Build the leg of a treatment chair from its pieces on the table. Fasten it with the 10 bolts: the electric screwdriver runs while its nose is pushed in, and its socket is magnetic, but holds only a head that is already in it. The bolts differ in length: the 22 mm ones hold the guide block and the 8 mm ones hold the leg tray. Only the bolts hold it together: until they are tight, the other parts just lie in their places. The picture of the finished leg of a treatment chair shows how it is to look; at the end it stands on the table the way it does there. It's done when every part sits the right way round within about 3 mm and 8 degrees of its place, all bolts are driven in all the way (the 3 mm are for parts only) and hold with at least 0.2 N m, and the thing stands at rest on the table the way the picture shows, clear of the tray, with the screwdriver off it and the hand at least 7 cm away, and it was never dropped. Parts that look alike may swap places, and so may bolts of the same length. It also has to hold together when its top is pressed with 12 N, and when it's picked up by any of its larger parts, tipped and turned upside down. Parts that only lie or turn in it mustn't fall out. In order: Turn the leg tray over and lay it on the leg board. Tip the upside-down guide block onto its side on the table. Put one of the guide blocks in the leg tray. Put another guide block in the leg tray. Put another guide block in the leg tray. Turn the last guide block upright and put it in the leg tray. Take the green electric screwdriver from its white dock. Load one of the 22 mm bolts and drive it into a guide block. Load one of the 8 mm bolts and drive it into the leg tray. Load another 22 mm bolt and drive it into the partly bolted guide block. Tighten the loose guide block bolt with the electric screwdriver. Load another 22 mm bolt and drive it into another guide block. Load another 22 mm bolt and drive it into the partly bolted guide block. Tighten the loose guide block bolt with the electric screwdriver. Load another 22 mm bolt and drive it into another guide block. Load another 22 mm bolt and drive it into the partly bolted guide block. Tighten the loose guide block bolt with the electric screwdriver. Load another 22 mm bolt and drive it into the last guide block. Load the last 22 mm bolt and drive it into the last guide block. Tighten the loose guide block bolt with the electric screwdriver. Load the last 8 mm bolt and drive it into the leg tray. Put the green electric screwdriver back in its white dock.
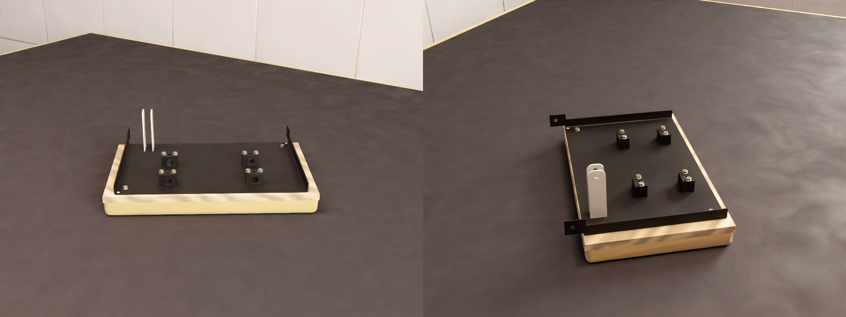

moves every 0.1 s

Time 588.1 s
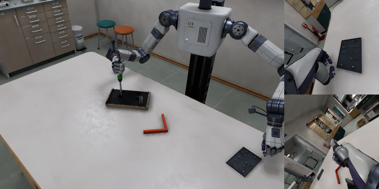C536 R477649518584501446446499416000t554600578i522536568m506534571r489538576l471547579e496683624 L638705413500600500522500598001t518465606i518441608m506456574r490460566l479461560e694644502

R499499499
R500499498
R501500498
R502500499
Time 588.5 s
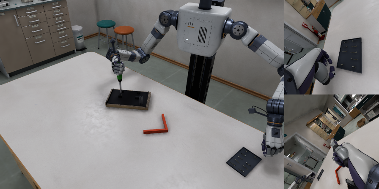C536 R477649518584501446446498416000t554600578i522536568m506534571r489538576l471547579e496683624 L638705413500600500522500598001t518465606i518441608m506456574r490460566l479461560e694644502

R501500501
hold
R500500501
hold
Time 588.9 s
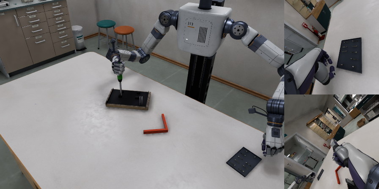C536 R477650518584501446446498416000t554600578i522536568m506534571r489538576l471547579e496684624 L638705413500600500522500598001t518465606i518441608m506456574r490460566l479461560e694644502

hold
hold
hold
hold
hold
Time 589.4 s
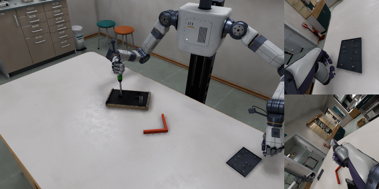C536 R477650518584501446446498416000t554600578i522536568m506534571r489538576l471547579e496684624 L638705413500600500522500598001t518465606i518441608m506456574r490460566l479461560e694644502

hold
hold
hold
hold
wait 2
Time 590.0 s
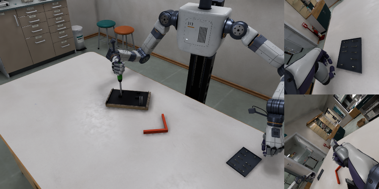C536 R477650518584501446446498416000t554600578i522536568m506534571r489538576l471547579e496684624 L638705413500600500522500598001t518465606i518441608m506456574r490460566l479461560e694644502

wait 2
R500500500
R500502500
R500503500
R499504500
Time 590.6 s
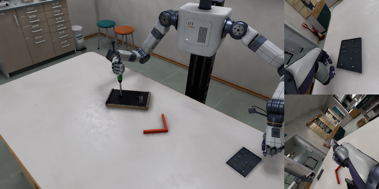C536 R477651518584501446446498416000t554600578i522536568m506534571r489538576l471547579e497684624 L638705413500600500522500598001t518465606i518441608m506456574r490460566l479461560e694644502

R499505499
R499505499
R500504500
hold
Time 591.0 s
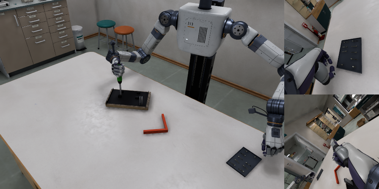C536 R476653518584501446446498416000t554600578i522536568m506534571r489538576l471547579e497684624 L638705413500600500522500598001t518465606i518441608m506456574r490460566l479461560e694644502

hold
R500499500
hold
hold
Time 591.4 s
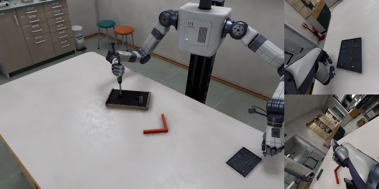C536 R476653518584501446446498416000t554600578i522536568m506534571r489538576l471547579e497684624 L638705413500600500522500598001t518465606i518441608m506456574r490460566l479461560e694644502

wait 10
R501500500500500501500
R502500501
R502500500
R501500500
R501500500
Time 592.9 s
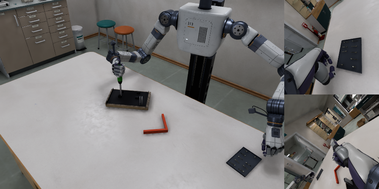C536 R477653518584501446446498416000t554600578i522536568m506534571r489538576l471547579e498684624 L638705413500600500522500598001t518465606i518441608m506456574r490460566l479461560e694644502

R501500501
R500500502
hold
R498500501
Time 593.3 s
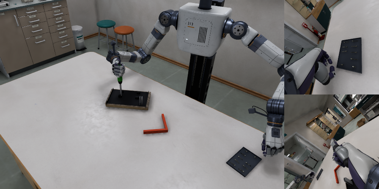C536 R477653518584501446446498416000t554600578i522536568m506534571r489538576l471547579e498684624 L638705413500600500522500598001t518465606i518441608m506456574r490460566l479461560e694644502

R498500499
R499500498
hold
R501500499
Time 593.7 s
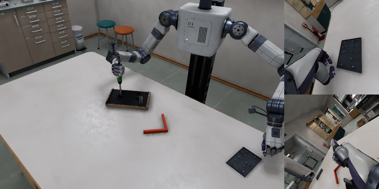C536 R476653518584501446446498416000t554600578i522536568m506534571r489538576l471547579e498684624 L638705413500600500522500598001t518465606i518441608m506456574r490460566l479461560e694644502

R502500500
hold
R501500501
hold
hold
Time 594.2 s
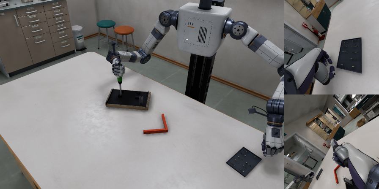C536 R477653518584501446446498416000t554600578i522536568m506534571r489538576l471547579e498684624 L638705413500600500522500598001t518465606i518441608m506456574r490460566l479461560e694644502

hold
R499500500
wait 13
R500500500499500500500
R501499500
hold
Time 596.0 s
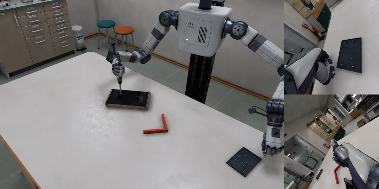C536 R477653518584501446446497416000t554600578i522536568m506534571r489538576l471547579e498684624 L638705413500600500522500598001t518465606i518441608m506456574r490460566l479461560e694644502

hold
hold
R501500500
R501499501
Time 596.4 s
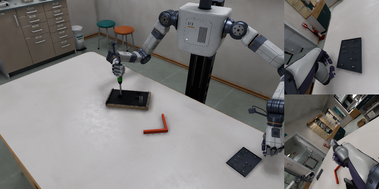C536 R477653518584501446446497416000t554600578i522536568m506534571r489538576l471547579e498685624 L638705413500600500522500598001t518465606i518441608m506456574r490460566l479461560e694644502

R500500502
R499500501
R498499500
R498500499
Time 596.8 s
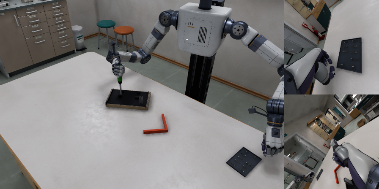C536 R477653518584500446446497416000t554600578i522536568m506534571r489538576l471547579e498685624 L638705413500600500522500598001t518465606i518441608m506456574r490460566l479461560e694644502

R499500498
R501500498
R502500499
hold
